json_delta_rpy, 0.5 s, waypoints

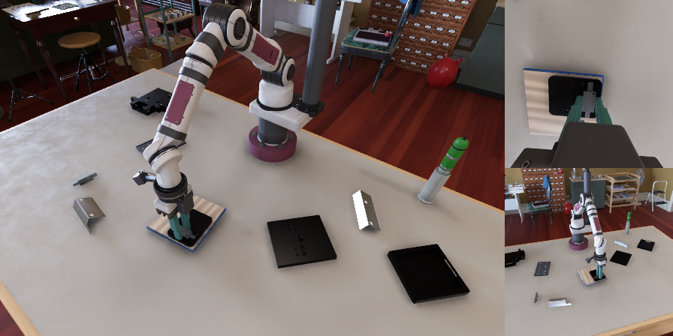R 457 38 46, 0 0 -100, 99 15 0, 21. Camera 693 424 652, -59 -43 -68, -60 80 1

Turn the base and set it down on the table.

{"arm": {"position": {"x": -0.2, "y": 0.9, "z": -13.1}, "rotation": {"roll": 0.0, "pitch": 0.1, "yaw": 0.1}, "grip": 0.00}}
